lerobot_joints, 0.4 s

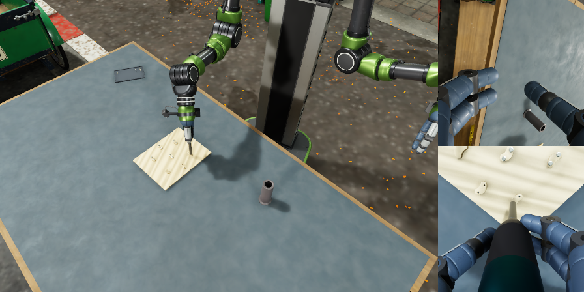R joints -1 8 95 20 -66 149, 578 -178 128, 3 0 -100, -87 -50 -2, 21, tips 0 -21 145, 12 18 146, -12 18 146. L joints 68 1 112 70 -86 114, 400 542 257, 54 -8 -84, 82 -15 55, 26, tips 0 22 146, 12 -21 147, -12 -21 147. Torso joints 699. Base. Camera 1194 251 992, -56 -28 -78, -44 90 0
{"right_j1.pos": -0.8, "right_j2.pos": 7.8, "right_j3.pos": 94.6, "right_j4.pos": 19.9, "right_j5.pos": -66.2, "right_j6.pos": 148.5, "right_grip.pos": 17, "right_thumb_x.pos": 0.0, "right_thumb_y.pos": -20.7, "right_thumb_z.pos": 144.5, "right_index_x.pos": 11.5, "right_index_y.pos": 17.5, "right_index_z.pos": 146.2, "right_middle_x.pos": -11.5, "right_middle_y.pos": 17.7, "right_middle_z.pos": 146.0, "left_j1.pos": 68.3, "left_j2.pos": 1.4, "left_j3.pos": 111.6, "left_j4.pos": 70.0, "left_j5.pos": -85.9, "left_j6.pos": 114.3, "left_grip.pos": 20, "left_thumb_x.pos": 0.0, "left_thumb_y.pos": 22.1, "left_thumb_z.pos": 145.7, "left_index_x.pos": 11.5, "left_index_y.pos": -20.9, "left_index_z.pos": 146.8, "left_middle_x.pos": -11.5, "left_middle_y.pos": -20.7, "left_middle_z.pos": 146.7, "t1.pos": 698.5, "forward.pos": 0.0, "left.pos": 0.0, "turn_left.pos": 0.0}

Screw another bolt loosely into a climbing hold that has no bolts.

{"right_j1.pos": -0.8, "right_j2.pos": 7.7, "right_j3.pos": 94.1, "right_j4.pos": 20.0, "right_j5.pos": -65.9, "right_j6.pos": 148.4, "right_grip.pos": 5, "right_thumb_x.pos": 0.0, "right_thumb_y.pos": -1.1, "right_thumb_z.pos": 137.4, "right_index_x.pos": 11.5, "right_index_y.pos": 1.1, "right_index_z.pos": 140.2, "right_middle_x.pos": -11.5, "right_middle_y.pos": -1.6, "right_middle_z.pos": 137.7, "left_j1.pos": 68.2, "left_j2.pos": 1.4, "left_j3.pos": 111.7, "left_j4.pos": 70.0, "left_j5.pos": -85.9, "left_j6.pos": 114.4, "left_grip.pos": 21, "left_thumb_x.pos": 0.0, "left_thumb_y.pos": 22.2, "left_thumb_z.pos": 145.6, "left_index_x.pos": 11.5, "left_index_y.pos": -20.2, "left_index_z.pos": 146.8, "left_middle_x.pos": -11.5, "left_middle_y.pos": -20.7, "left_middle_z.pos": 146.6, "t1.pos": 698.3, "forward.pos": 0.0, "left.pos": -0.1, "turn_left.pos": 0.0}
